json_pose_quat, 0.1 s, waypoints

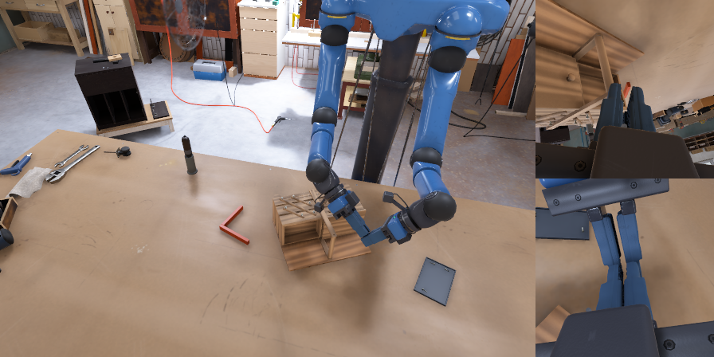R 681 228 193, 18 84 -52, 94 1 35, 6. L 688 249 174, 30 -59 -75, 93 2 36, 10. Base. Camera 1336 359 948, -60 -44 -67, -58 81 -1
{"right": {"position": [0.681, 0.228, 0.193], "rotation": [0.222, -0.548, -0.676, -0.440], "gripper": 0.006}, "left": {"position": [0.688, 0.249, 0.174], "rotation": [0.343, 0.695, 0.625, -0.093], "gripper": 0.010}, "base": [0.000, 0.000, 0.000]}

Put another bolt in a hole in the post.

{"right": {"position": [0.681, 0.227, 0.193], "rotation": [0.221, -0.548, -0.676, -0.440], "gripper": 0.000}, "left": {"rotation": [0.343, 0.694, 0.625, -0.093]}}
